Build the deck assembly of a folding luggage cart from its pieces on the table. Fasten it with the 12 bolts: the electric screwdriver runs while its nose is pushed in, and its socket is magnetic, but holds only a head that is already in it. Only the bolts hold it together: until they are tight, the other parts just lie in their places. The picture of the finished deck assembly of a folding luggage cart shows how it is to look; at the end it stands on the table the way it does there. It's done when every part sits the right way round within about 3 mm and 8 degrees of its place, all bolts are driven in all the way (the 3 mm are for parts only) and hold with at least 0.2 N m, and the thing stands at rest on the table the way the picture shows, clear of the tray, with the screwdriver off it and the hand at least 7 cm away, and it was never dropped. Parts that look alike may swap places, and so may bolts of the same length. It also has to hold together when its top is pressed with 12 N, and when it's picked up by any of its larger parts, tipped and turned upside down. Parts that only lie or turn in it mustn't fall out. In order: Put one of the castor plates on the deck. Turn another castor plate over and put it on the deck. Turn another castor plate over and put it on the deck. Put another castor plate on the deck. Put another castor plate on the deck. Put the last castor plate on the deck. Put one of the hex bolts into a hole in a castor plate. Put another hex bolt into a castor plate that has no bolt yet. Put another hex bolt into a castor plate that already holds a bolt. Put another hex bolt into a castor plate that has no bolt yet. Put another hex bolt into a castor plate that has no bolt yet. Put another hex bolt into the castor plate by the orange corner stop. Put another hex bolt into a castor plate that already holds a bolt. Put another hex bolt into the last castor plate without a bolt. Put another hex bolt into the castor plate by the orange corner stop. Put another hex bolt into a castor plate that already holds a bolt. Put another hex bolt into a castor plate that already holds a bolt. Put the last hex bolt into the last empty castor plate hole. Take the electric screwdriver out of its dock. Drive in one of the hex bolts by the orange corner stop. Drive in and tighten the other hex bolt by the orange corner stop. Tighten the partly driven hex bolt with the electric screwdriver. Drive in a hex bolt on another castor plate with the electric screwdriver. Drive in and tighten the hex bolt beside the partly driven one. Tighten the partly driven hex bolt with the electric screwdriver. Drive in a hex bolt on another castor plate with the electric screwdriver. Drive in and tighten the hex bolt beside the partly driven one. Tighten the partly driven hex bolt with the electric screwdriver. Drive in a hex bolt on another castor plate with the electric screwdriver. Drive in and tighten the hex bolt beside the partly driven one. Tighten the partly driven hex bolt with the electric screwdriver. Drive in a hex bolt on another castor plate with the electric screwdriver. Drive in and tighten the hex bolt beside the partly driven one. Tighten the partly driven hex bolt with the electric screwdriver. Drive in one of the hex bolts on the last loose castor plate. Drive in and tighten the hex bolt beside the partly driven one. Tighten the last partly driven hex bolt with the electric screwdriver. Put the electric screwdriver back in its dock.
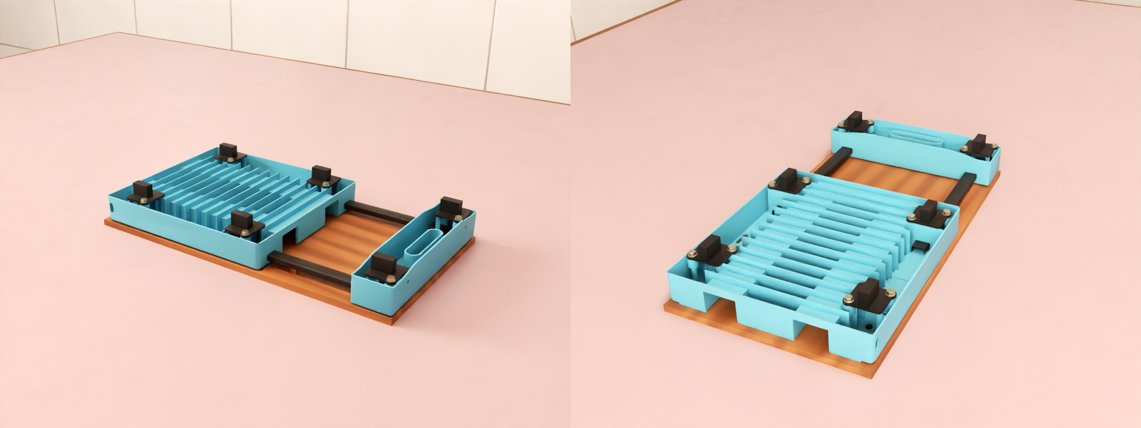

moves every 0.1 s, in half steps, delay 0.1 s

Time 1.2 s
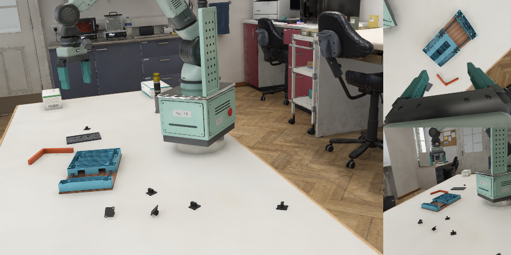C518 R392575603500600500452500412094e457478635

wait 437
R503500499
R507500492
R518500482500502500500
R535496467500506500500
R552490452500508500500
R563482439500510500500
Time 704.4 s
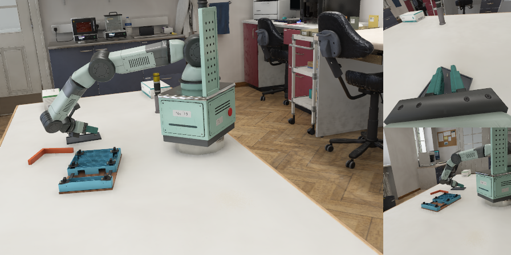C518 R376646701554543573580500440020e405567652

R500502504
R501504507
R501506507
R500508506
R500510504
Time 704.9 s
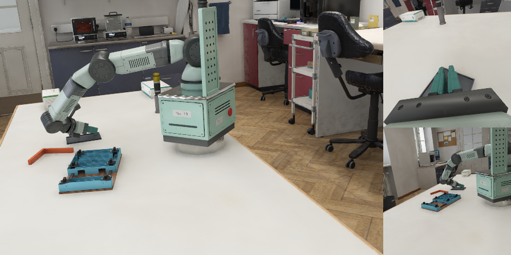C518 R376647703554543573580500440011e405568652

R501510503
R500508500
R500506500
R500506500
hold
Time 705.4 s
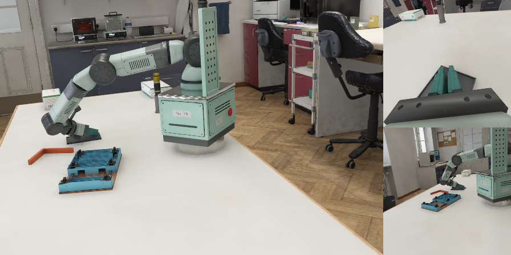C518 R376649703554543573580500440011e406570653

R500502500
R500502500500500500489
hold
hold
hold
hold
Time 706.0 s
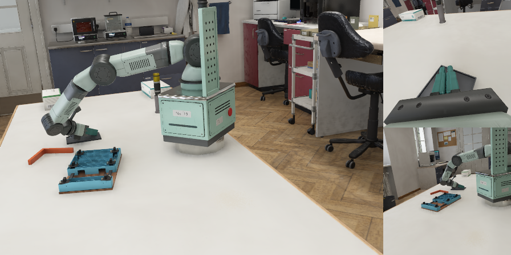C518 R376649703554542573580500440006e406571653

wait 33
R500500500
R501496498
R501488498
R497480492
R493470480497502503500
R490462459491504505500
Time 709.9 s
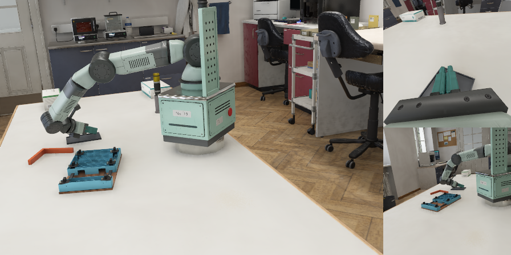C518 R376646702554543573580500440006e405568652

R485456440487506510500
R481452423485508511500
R482454411482508512500
R485458403481510514500
R486466402481510516500
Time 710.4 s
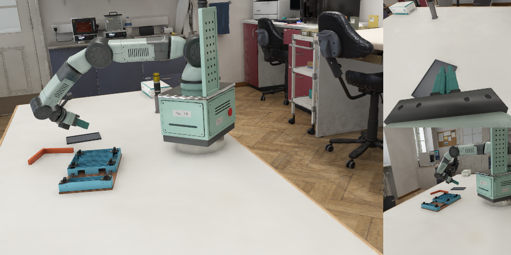C518 R372635683553557563577500436006e405553647

R487474400481508516500
R489480399482508517500
R493486400482510517500
R495490401481510516500
R497494395480508518500
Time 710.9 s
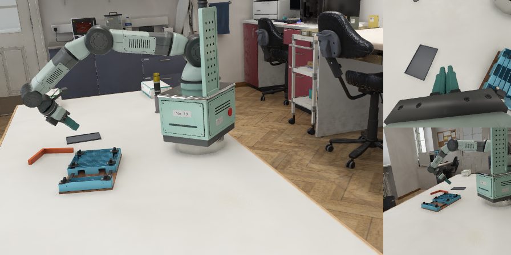C518 R369629657547574548571500430006e408541640

R501498397482508518500
R503498396484510519500
R506500395484510517500
R508502395482508517500
R512502395482508518500
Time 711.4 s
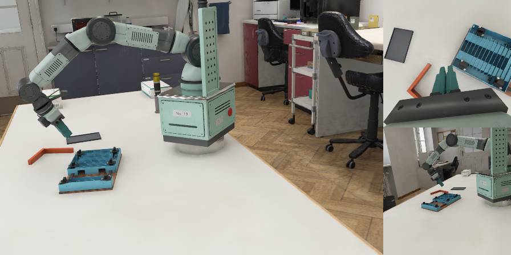C518 R369629629537587532565501424006e411533633

R514502396484508519500
R516502396484508519500
R519502400484508519500
R521504401485508520500
R523508401486508518500
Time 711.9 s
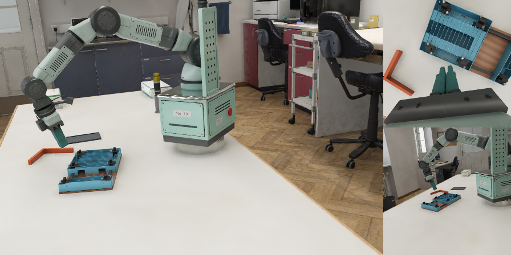C518 R373629602522596517559500420006e417525625

R525512400485508520500
R530512400485508520500
R532514401485508520500
R531514407485508520500
R530514415488508519500
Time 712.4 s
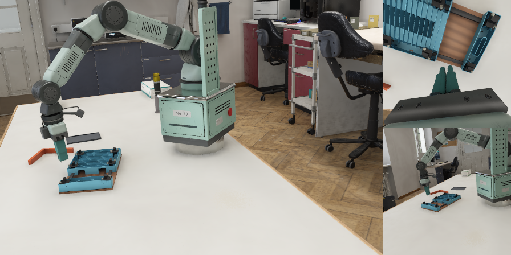C518 R380633575505600503553500415006e424521614

R526512431490506513500
R519508452494504510500
R512504477
R504500491
R501500498498500499500
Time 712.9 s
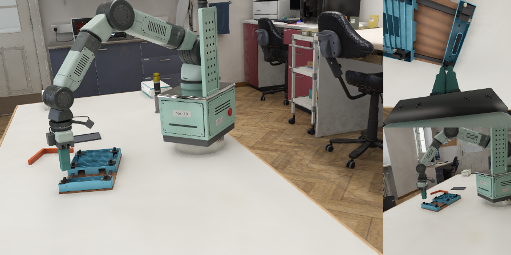C518 R385635562495600498550500413006e431520605

R500500500
hold
hold
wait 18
R504504501
R507510505501500503500
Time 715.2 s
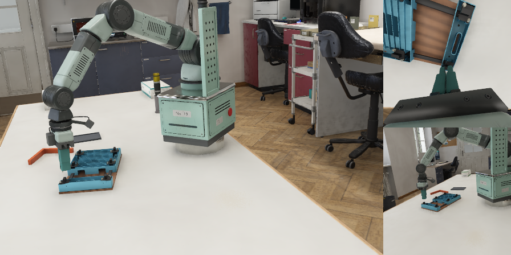C518 R385635562496600497550499413006e431520605

R514520508
R518526509
R512526507
R505522504
R502516501
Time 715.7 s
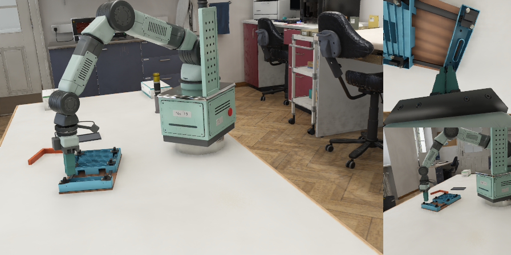C518 R388640564494600497550500413006e431521604

R502510501
hold
hold
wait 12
R498502499
hold
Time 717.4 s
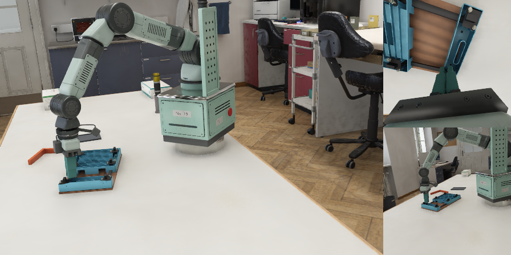C518 R389642564494600497550500413006e431522603

R500504500
hold
R500504500
hold
R500502500
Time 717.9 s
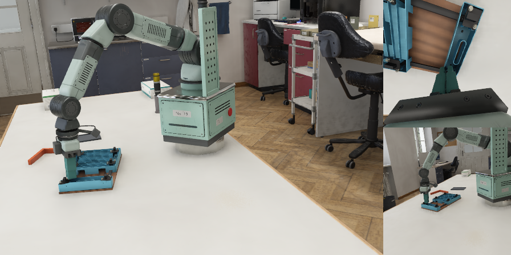C518 R388643564494600497550500413006e431523603

R500502500
R502504501
hold
hold
R503506499
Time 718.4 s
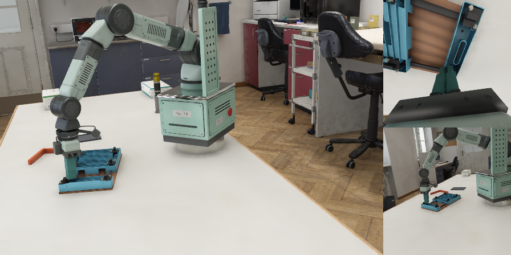C518 R388643564494600497550500413006e431523603

hold
R500500500500500500500
hold
hold
hold
hold
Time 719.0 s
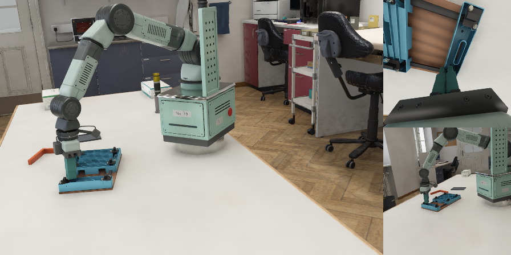C518 R388643564494600497550501413006e431523603

hold
hold
hold
hold
hold
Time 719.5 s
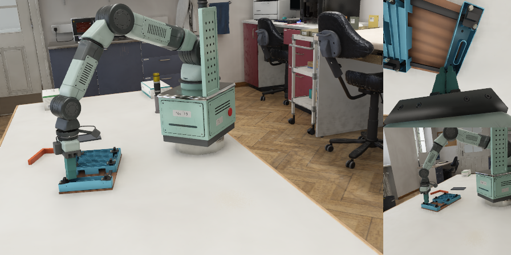C518 R388643564494600497549501413006e431523603

hold
hold
hold
hold
R500498500
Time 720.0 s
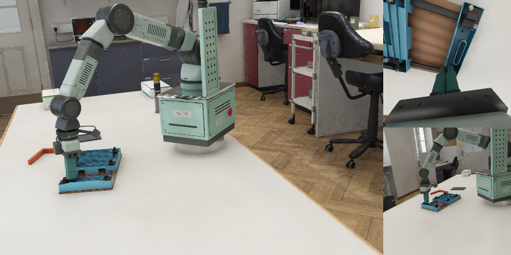C518 R388643564494600497549501413006e431523603

hold
R500498500
R502498501
hold
R500502500
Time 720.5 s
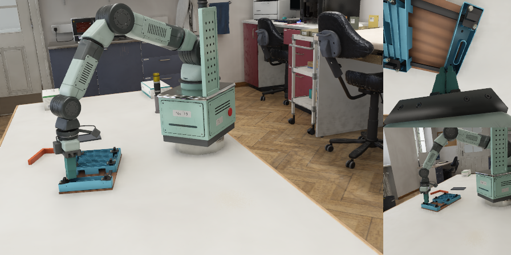C518 R389643564494600497549501413006e431523603

hold
hold
R500502500
hold
R500502500
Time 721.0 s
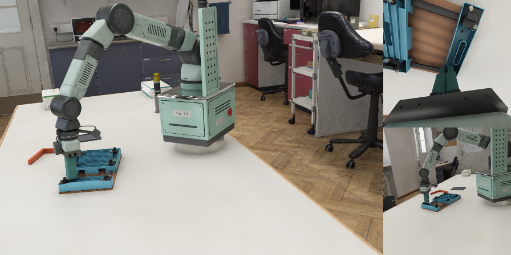C518 R389643564494600497549501413006e431523603

R500502500
hold
R500502500
R500502500
R501504498
hold
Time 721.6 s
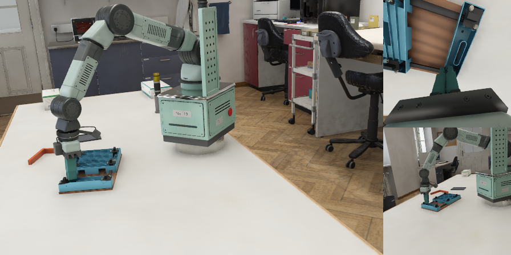C518 R389644564494600497549501413006e431524603

hold
hold
hold
hold
hold
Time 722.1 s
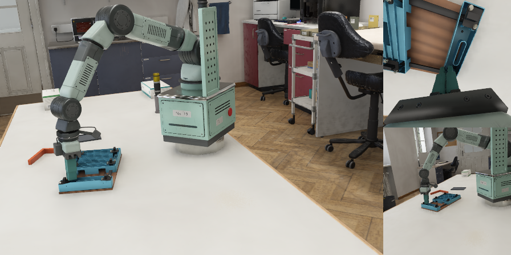C518 R389644563494600497550501413006e431524603

hold
hold
hold
hold
hold
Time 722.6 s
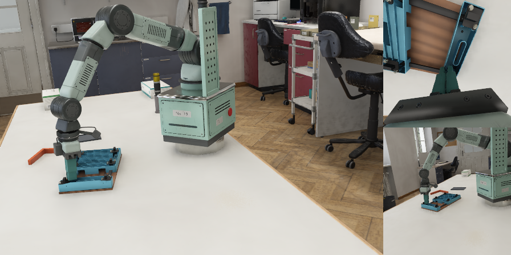C518 R389644563494600497550501413006e431524603

hold
hold
hold
hold
hold
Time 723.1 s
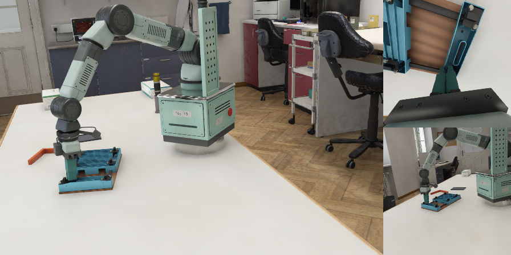C518 R389644563494600497550501413006e431524603

hold
hold
hold
hold
hold
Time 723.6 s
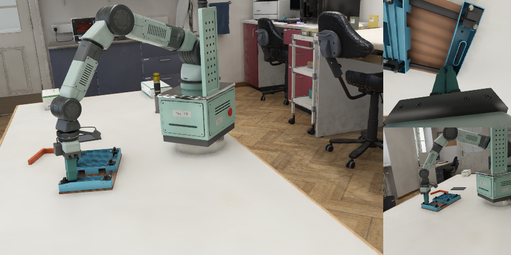C518 R389644563494600497550501413006e431524603

R502500501
hold
hold
hold
hold
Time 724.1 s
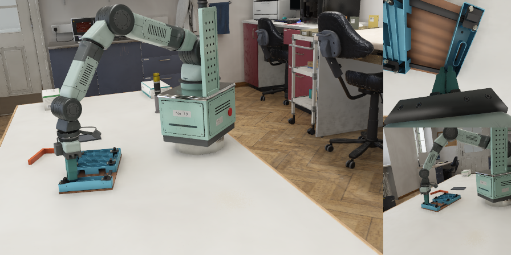C518 R389644564494600497549501413006e431524603

hold
hold
hold
hold
hold
